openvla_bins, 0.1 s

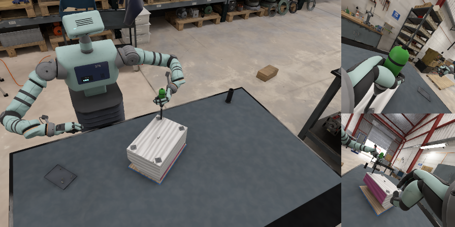R -434 83 1119, 48 34 81, 87 -34 -37, 4, tips 15 28 90, 15 52 91, 6 37 62. L -85 -68 1276, -92 39 -9, -36 -69 63, 0, tips 13 -35 103, 17 -39 103, 4 -37 101. Base. Camera 1151, 5 -72 -69

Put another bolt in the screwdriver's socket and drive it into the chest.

128 128 128 128 128 128 13 128 128 128 128 128 128 128 128 128 128 129 128 128 128 128 0 128 128 128 128 128 128 128 128 128 128 128 128
